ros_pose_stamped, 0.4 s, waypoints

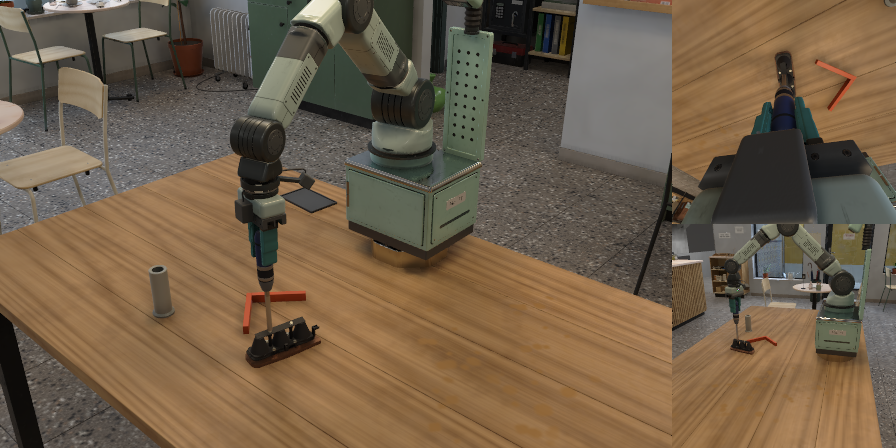R 530 70 232, 2 0 -100, -22 -98 -1, 31. Camera 1294 986 883, -65 -62 -45, -69 73 -1
pose: {position: {x: 0.5303, y: 0.0697, z: 0.2319}, orientation: {x: -0.994, y: 0.111, z: -0.010, w: 0.003}}
gripper: {position: 0.0311}

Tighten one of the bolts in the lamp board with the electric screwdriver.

pose: {position: {x: 0.5302, y: 0.0694, z: 0.2311}, orientation: {x: -0.994, y: 0.111, z: -0.010, w: 0.000}}
gripper: {position: 0.0000}
